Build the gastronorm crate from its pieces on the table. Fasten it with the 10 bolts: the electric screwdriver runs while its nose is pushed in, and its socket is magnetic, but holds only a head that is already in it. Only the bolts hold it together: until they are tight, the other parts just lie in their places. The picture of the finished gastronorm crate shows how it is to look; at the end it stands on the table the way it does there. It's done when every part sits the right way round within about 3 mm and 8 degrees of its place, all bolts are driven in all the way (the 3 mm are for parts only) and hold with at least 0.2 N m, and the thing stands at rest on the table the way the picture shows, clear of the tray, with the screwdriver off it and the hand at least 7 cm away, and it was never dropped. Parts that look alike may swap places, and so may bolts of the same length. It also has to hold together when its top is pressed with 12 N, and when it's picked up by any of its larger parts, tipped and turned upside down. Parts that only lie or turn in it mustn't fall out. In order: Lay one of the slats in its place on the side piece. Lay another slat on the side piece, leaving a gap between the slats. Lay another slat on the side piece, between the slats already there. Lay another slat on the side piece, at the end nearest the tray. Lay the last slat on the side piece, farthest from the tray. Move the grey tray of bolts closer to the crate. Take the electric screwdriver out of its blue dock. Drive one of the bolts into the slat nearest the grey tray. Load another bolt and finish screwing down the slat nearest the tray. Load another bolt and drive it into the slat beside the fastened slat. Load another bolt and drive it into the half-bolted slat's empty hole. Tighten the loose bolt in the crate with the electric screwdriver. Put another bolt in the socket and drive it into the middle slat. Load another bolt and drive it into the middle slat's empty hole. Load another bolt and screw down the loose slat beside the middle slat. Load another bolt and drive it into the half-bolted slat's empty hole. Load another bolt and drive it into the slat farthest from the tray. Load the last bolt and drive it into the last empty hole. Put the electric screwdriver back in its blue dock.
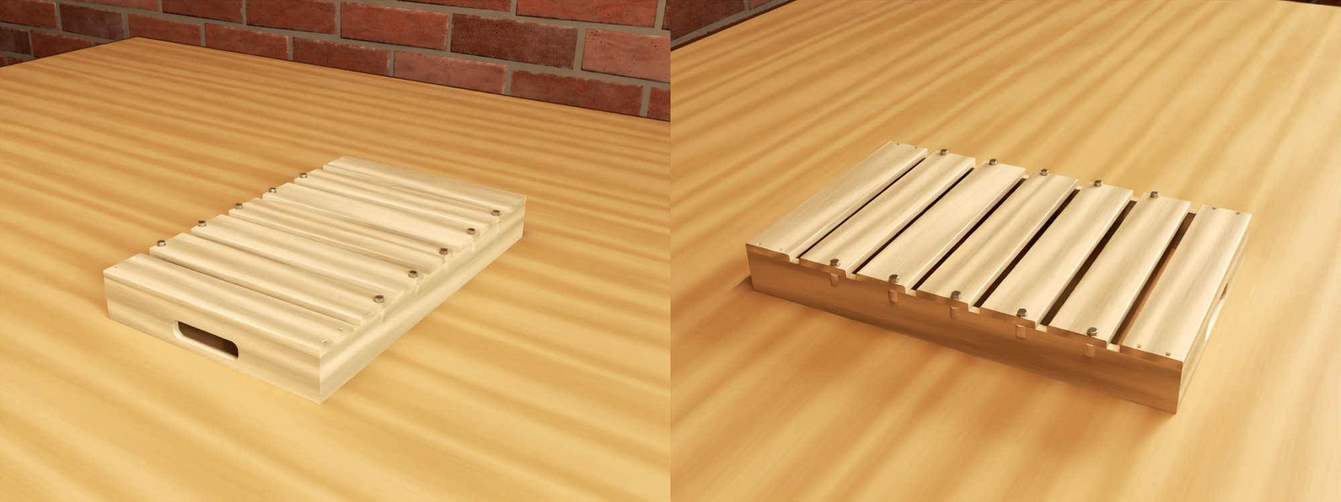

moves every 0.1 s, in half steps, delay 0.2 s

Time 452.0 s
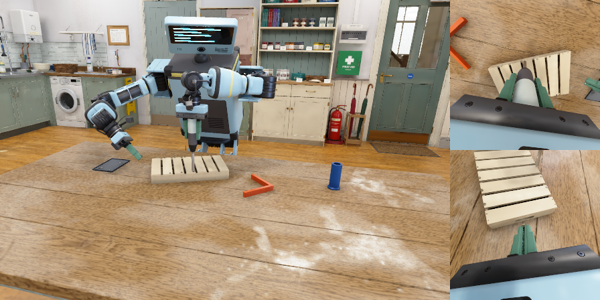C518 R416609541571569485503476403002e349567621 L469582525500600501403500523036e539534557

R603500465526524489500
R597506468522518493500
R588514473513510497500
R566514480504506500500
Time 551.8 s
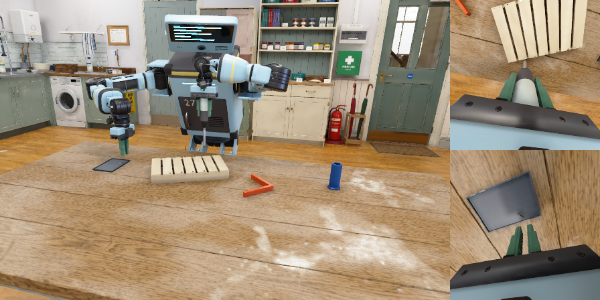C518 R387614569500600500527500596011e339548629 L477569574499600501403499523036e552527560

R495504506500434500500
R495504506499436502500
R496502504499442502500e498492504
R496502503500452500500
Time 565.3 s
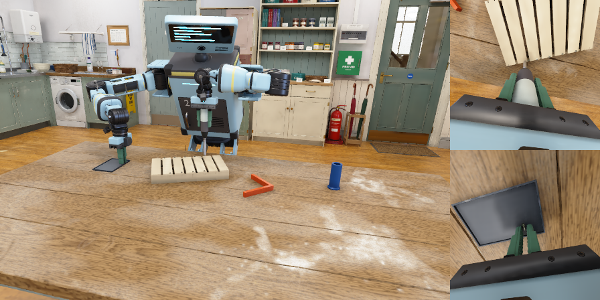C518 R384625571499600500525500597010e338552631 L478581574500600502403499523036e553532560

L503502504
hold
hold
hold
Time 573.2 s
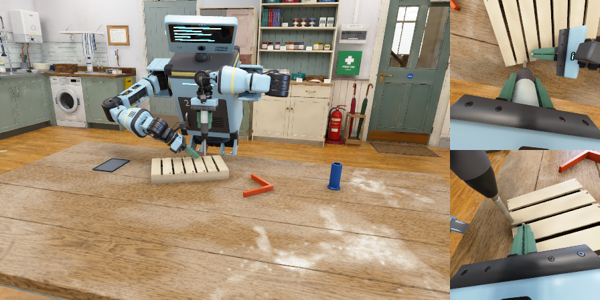C518 R471614567578561510512501401002e366570607 L478583574500600501403500522036e553533560

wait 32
L500502500
L500496500
L500492500
L500488500
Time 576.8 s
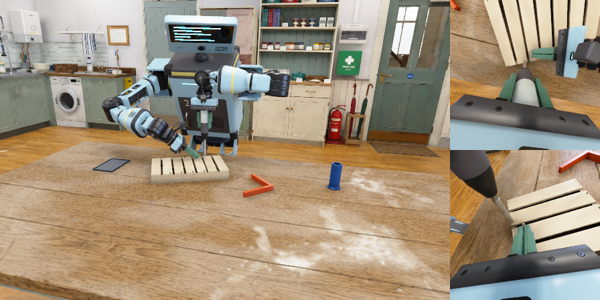C518 R471614567579561510512500401002e366570607 L477582574500600501403500522036e553533560

L500484500
L500482500
L500484500
L500484500
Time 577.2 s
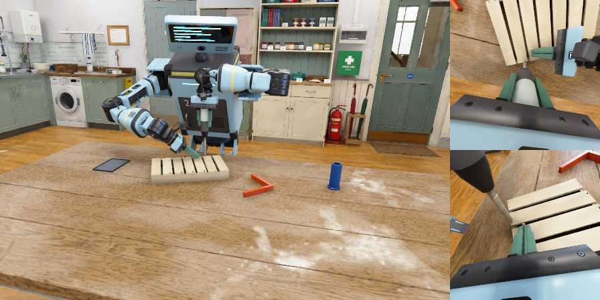C518 R471614567579561510512501401002e366570607 L478580574500600501403500523036e553532560

R499492502 L500488500
R493474501
R469468495499504502500
R438480493499510502500 L500498500
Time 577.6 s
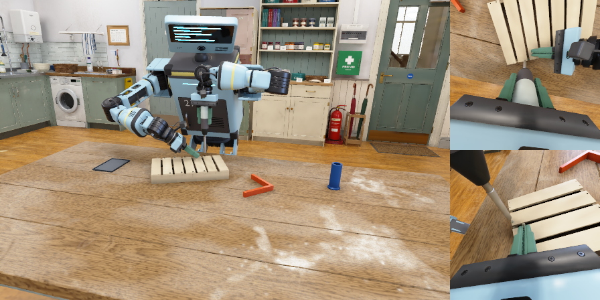C518 R471613567578561510512501401002e366570607 L478578574500600501403500523036e553530560

R415494491500514500500 L493488496501500503500
R406502491500514500500 L483476494502500505500
R402506490500514500500 L463478485502500510500
R401506492500514500500e447490556 L438490477504500518500
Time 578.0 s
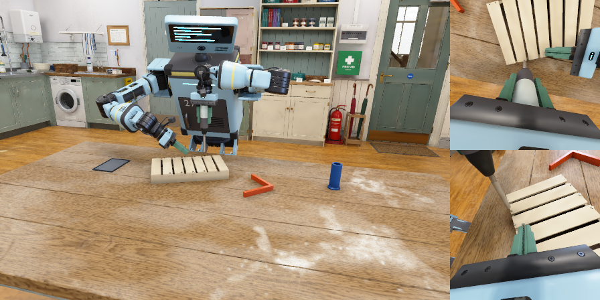C518 R457610566578562504504500400002e357566613 L477576574499600502403498523036e553530560

R401506492500516500500 L419496470505500525500
R400506490500516500500 L410496465506500528500
R402506490500514500500 L406496464505500530500
R400506490500514500500 L405496463505500530500
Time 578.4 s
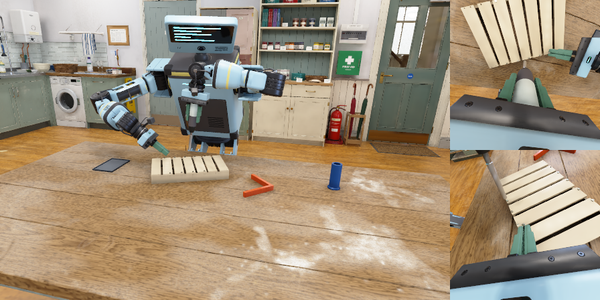C518 R435611564578562494493500400002e346565625 L462574569484599505404484522036e547532559

R406506491501514498500e473486545 L403496462505500530500
R418506494501512498500 L404498460505500530500
R437504495500510500500 L413500465506500528500
R457504496500508500500 L425502471505500525500e463524502
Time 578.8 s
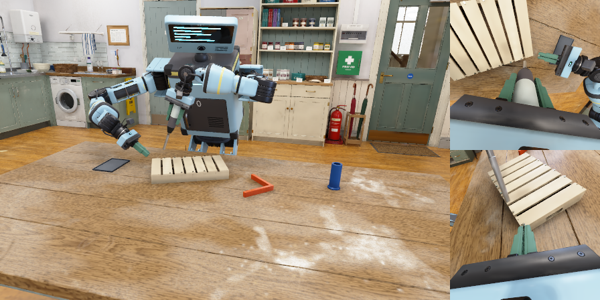C518 R414612562578561486482501402002e339563636 L441574560464593510410463521036e538538557

R477500497 L444506483503500517500
R491500500 L467514494
L484514501
hold
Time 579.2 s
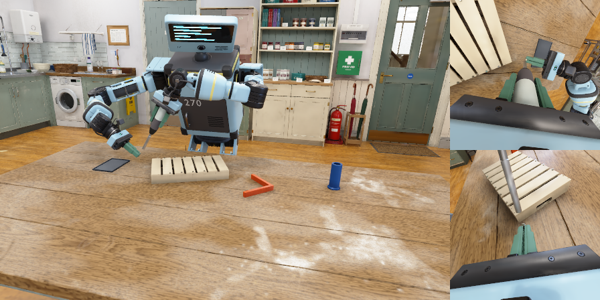C518 R406612561577561483478500402002e336561641 L427575555451586513416449520036e529543558

hold
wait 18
L499500502
L496506503
L492510503
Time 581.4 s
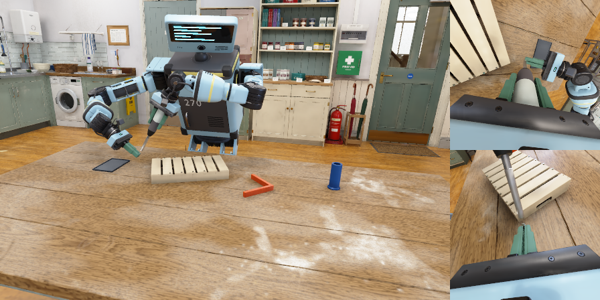C518 R406612561577561483478500402002e336561641 L426577555451586513416449520036e528544558

R500498500 L492508503
L495506502
L497506501
L497506501
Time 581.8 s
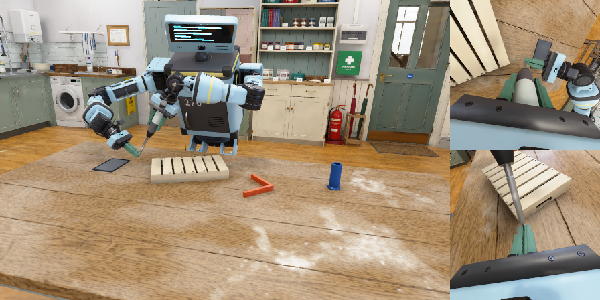C518 R406612561577561483478501402002e336561641 L424578556451586513416449520036e527545558

hold
L499504502
L498504504
L498506504
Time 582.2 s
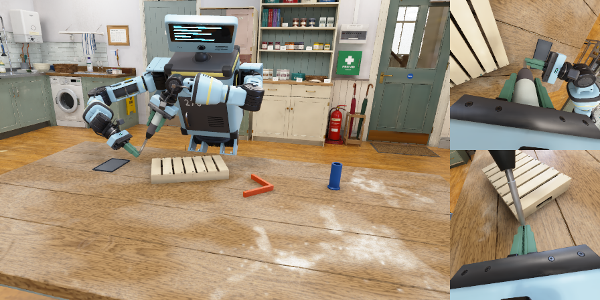C518 R406612561577561483478501402002e336561641 L424580556451586512416449520036e526546558

L496506503
L496508503
L494508504
L494510504
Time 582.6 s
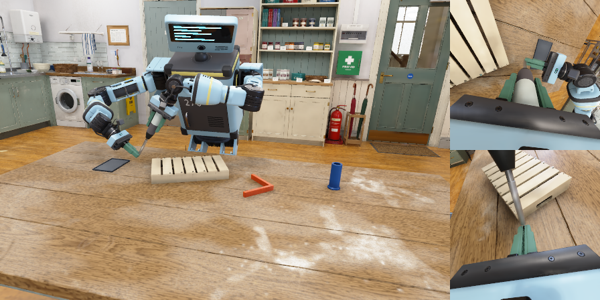C518 R406613561577562483478501402002e336561641 L423580556451586512416449520036e526546558

L496510504
L496510503
L496508503
hold
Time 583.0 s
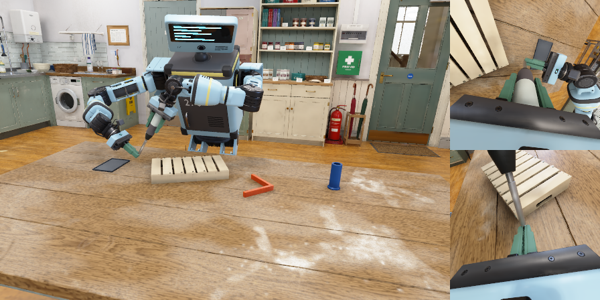C518 R405613561576562483478501402002e336561641 L423581556451586512416449520036e525546558

L499502502
L499500502
L500498500
L502496501
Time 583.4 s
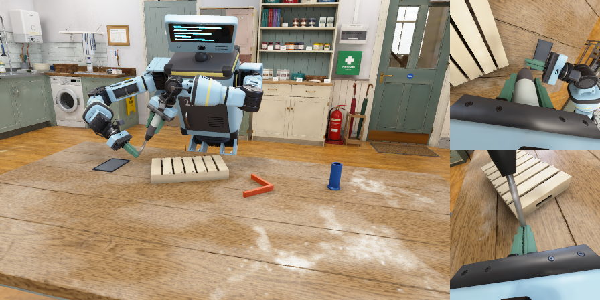C518 R405613561577562483478501403002e336561641 L423581556451586512416449519036e525547558

L502494501
L502494501
hold
hold
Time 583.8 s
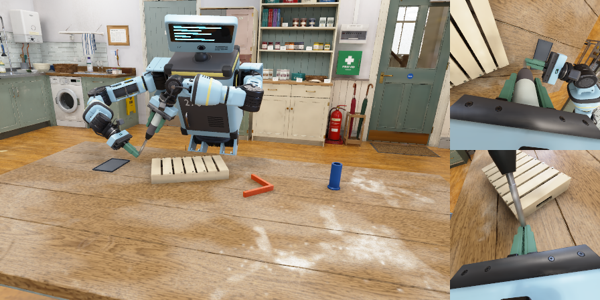C518 R406612561577561483478501402002e336561641 L423580556451586512416449520036e526546558

R500500500
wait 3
L500498500502500501500
L502496501
hold
L502496501
hold
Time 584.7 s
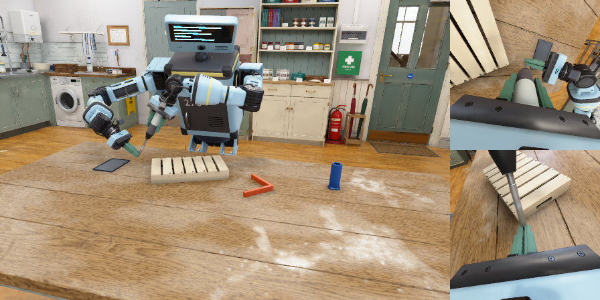C518 R406612561577561483478501402002e336561641 L423580556451586512416449519036e526546558

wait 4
L500496500
hold
R500502500500500500523 L500498500
hold
hold
hold
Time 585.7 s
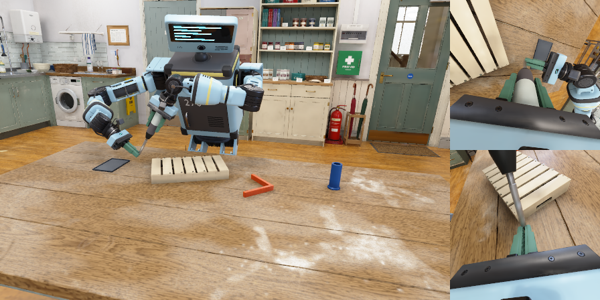C518 R406612561577561483478501402010e336561641 L423580556451586513416449519036e526546558

hold
hold
hold
hold
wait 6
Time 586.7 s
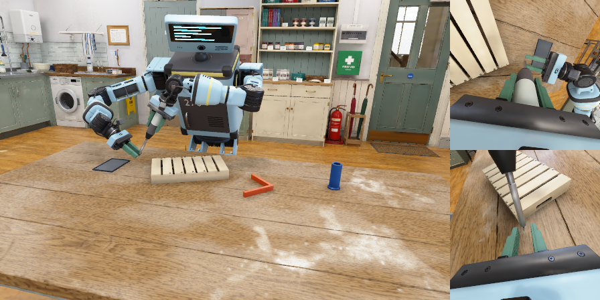C518 R406612561577561483478501402025e336562641 L423580556451586513416449519036e526546558

hold
hold
hold
hold
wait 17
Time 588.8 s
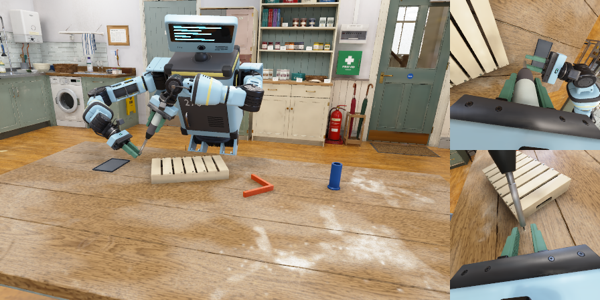C518 R406612561577561483478501402025e336562641 L423580556451586513416449519036e526546558

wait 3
R500498500500500500475 L502496501
R490486502 L512484499
R486472502 L526470493
R516472490 L549470482496500494500e534472495
R556482477 L572480474497500485500
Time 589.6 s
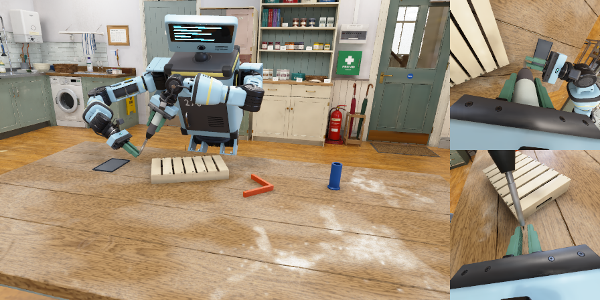C518 R405611561577561483478501402005e336561641 L424579556451586513416449519036e527546558

R582492467 L590486465497500480500
R589494462 L598486462496500478500
R591496461e539502432 L600488461494500477500e552470504
R593496462 L600488461494500477500
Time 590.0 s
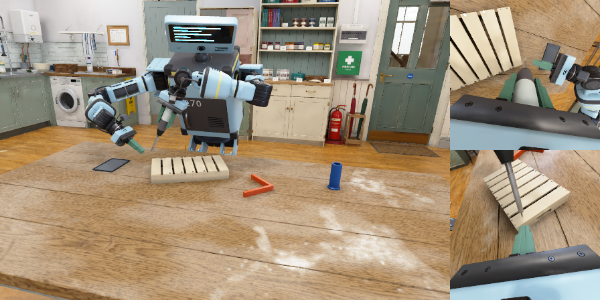C518 R414607557577561483478501402000e339561635 L439574550459591511412458520036e536540557

R591498463 L602490462496500478500
R591498463 L602488462497500476500
R593498462 L603488460495500475500e546474512
R591498466 L599488460494500477500
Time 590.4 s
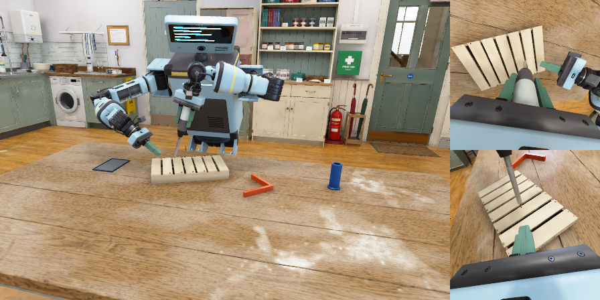C518 R434606548577561483478501402000e348563621 L461572542475597507406474522036e547535558

R585498469 L592490464495500479500
R574502473 L581494469496500482500
R555496476 L559490476496500487500
R537498485 L539492484498500490500
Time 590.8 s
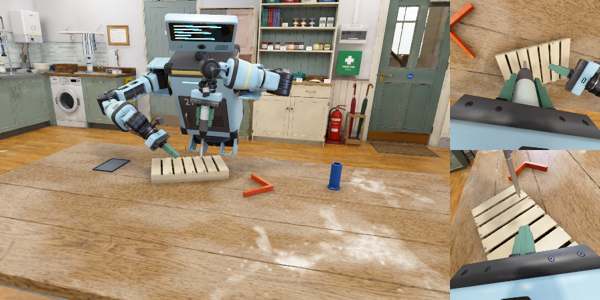C518 R454606541577561483478501402000e362563608 L482570534492600503403491522036e556531561

R517498493 L520496492
R505500498
hold
hold
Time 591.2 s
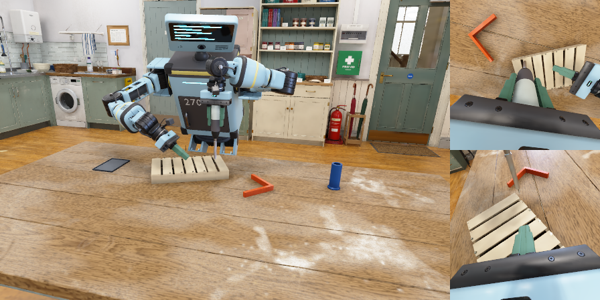C518 R463606537577561483478501402000e369563603 L491569530499600501403499523036e560530562

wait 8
L502496501
hold
hold
hold
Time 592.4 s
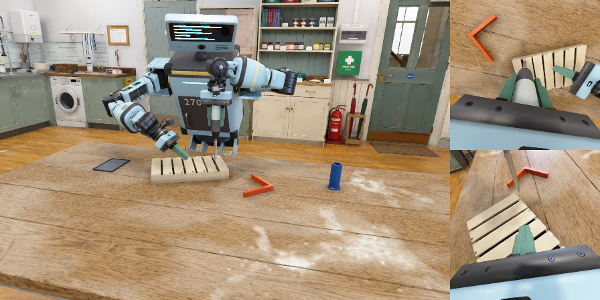C518 R463606537577561483478500402000e369563603 L491569530499600501403499523036e560530562

hold
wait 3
L500502500
L497518501
L497532501
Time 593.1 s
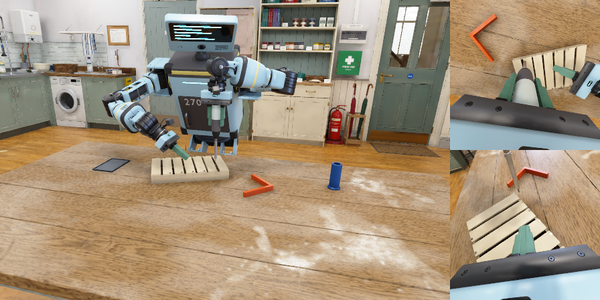C518 R463606537577561483478500402000e369563603 L492569530499600501403499523036e560530562

L500532500
L500524500
L499518502
L499512502
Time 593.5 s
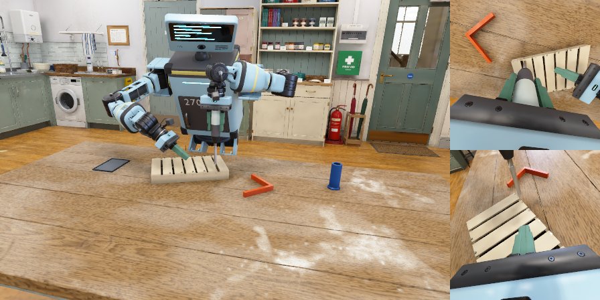C518 R463606537577561483478500402000e369563603 L491575530499600501403499522036e560533562

L500510500
L500510500
hold
hold
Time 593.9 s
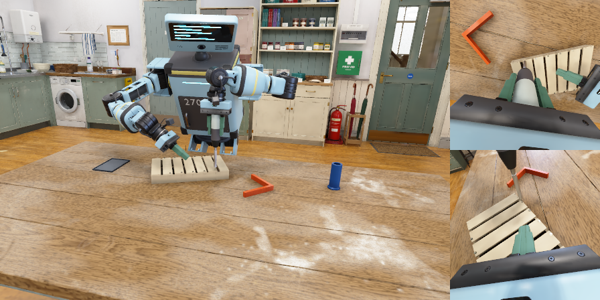C518 R463606537577561483478500402000e369563603 L491578530499600501403499523036e561535562

hold
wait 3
R504500500 L500498500
R517502497 L502502501
R532504494 L504506502
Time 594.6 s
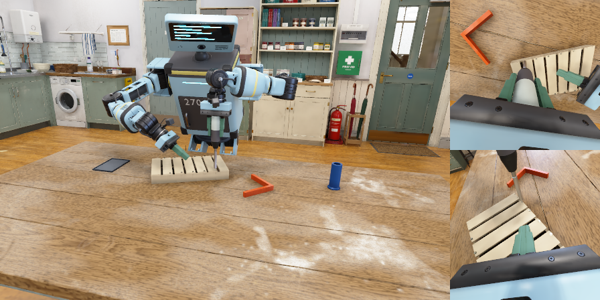C518 R463606537577561483478500402000e369563603 L491579530499600501403499523036e561535562

R547508490 L504508502
R556510488 L504508502501500498500
R553514489 L504506502
R543518490 L504510502
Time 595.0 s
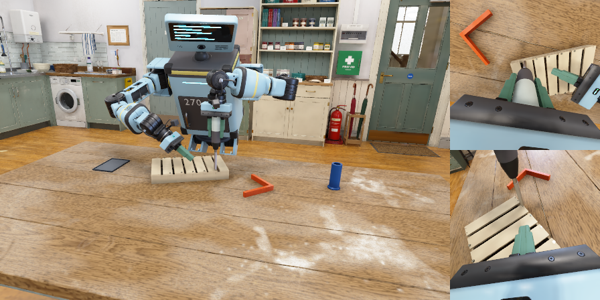C518 R469607536577561483478501402000e374564601 L492581530498600501403498523036e562536562

R523520494 L504510502
R506518496 L502510501
R501516498 L502510501
R501516498
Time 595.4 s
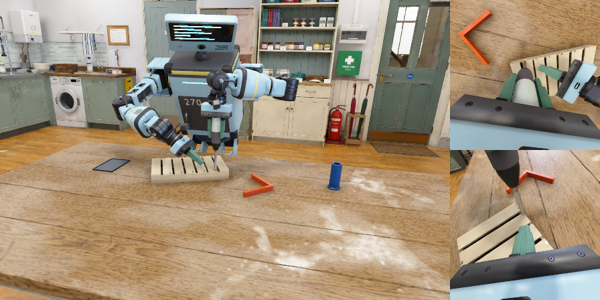C518 R478611534577561483478501402000e382566598 L492581530498600501403498523036e562536563

R501518498
R501516498
hold
R500508500501500503500
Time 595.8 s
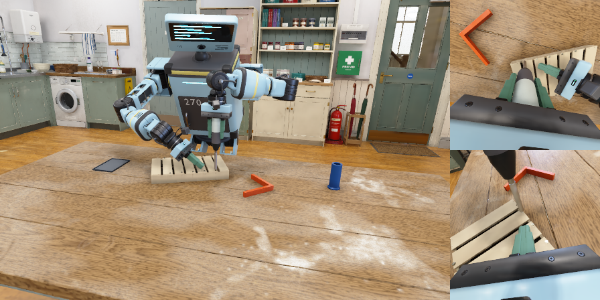C518 R479614534577561483478500402000e384569598 L492581530499600501403499523036e561536562

hold
L502508501501500498500
hold
hold
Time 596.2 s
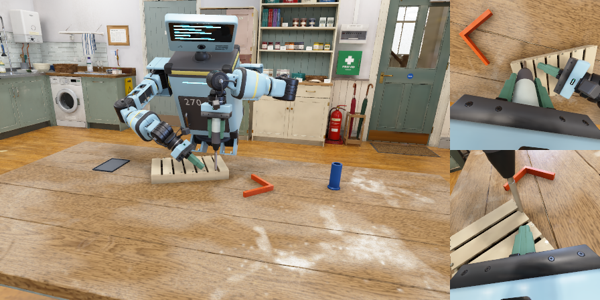C518 R479614533577561483478500402000e384569598 L492581530499600501403499523036e562536562

hold
hold
hold
hold
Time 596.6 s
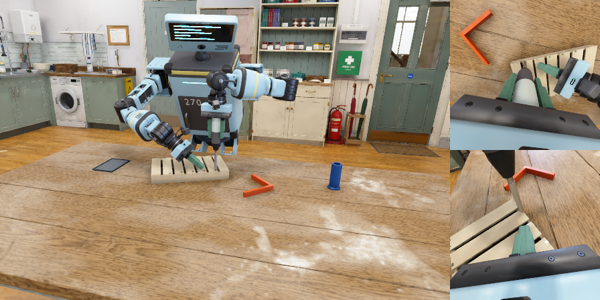C518 R479614533577561483478500402000e384569598 L492581530499600500403499523036e562536562

hold
L503506499
L503504499
L503500499
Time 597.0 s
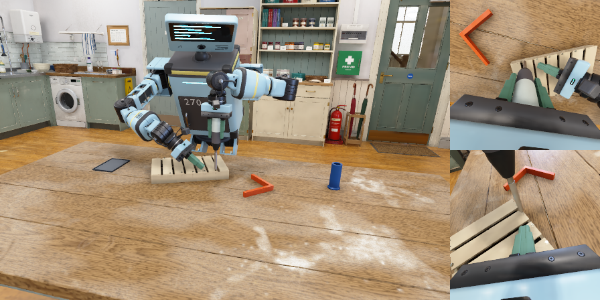C518 R479614533577561483478500402000e384569598 L492581530499600500403499523036e562536563

L501498498
hold
L500500500
hold
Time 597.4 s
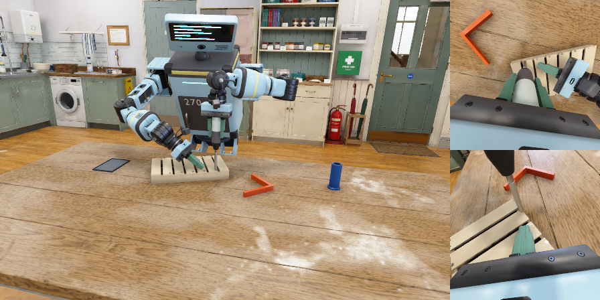C518 R479614533577561483478500402000e384569598 L492581530499600501403499523036e561536562

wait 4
L503500499
L503502499
hold
hold
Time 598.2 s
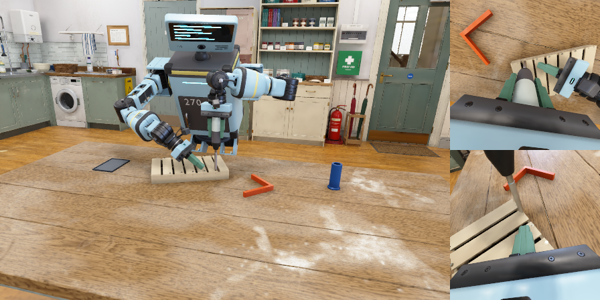C518 R479614533577561483478500402000e384569598 L492581530499600501403499523036e561536562

L503506499
L502508501
L502510501
L503510499
L503510499
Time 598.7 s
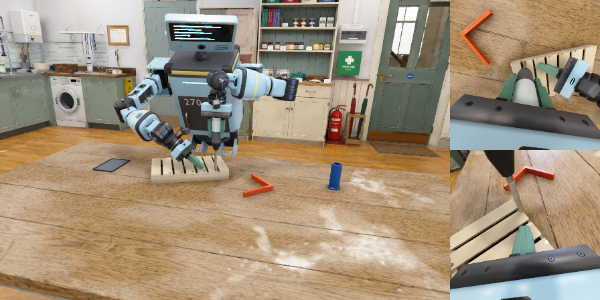C518 R479614533577561483478500402000e384569598 L492581530499600500403499523036e562536563

L502508501
L500508500
L501508498
L502506496
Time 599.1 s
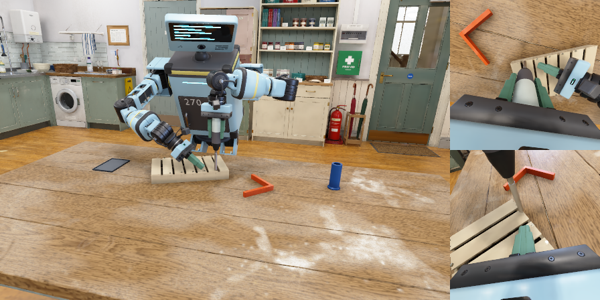C518 R479614533577561483478500402000e384569598 L492581530499600501403499522036e562537563

L504506497
L504508500
hold
L504508502
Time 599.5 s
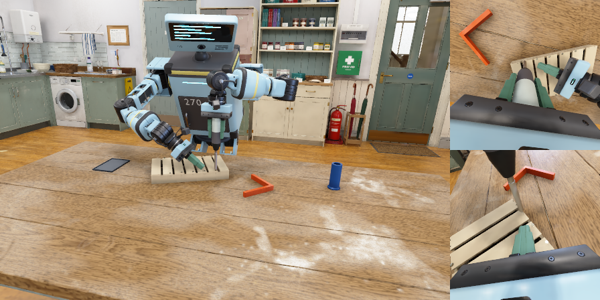C518 R479614533577561483478500402000e384569598 L492581530499600501403498523036e562537562

L502506501
L500506500
hold
R497508501 L501508498
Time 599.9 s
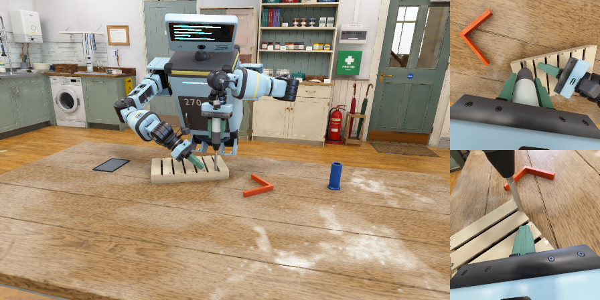C518 R479614533577561483478500402000e384569598 L492581530499600501403498523035e562537563

L502508496
L504508497
hold
L504508500
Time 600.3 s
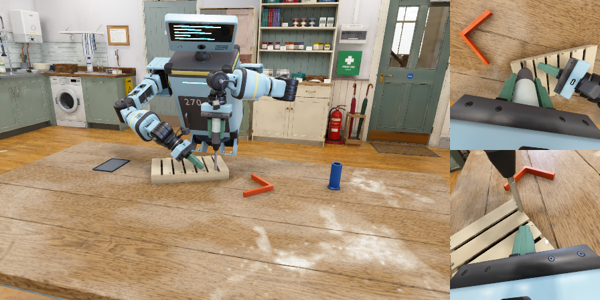C518 R479614533577561483478500402000e384569598 L492581530499600501403499523036e561537562

hold
L502506501
hold
hold
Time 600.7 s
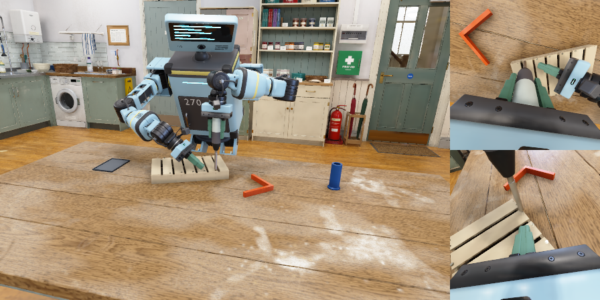C518 R479614533577561483478500402000e384569598 L492581530498600501403498523036e562537563

L501508498
hold
hold
hold
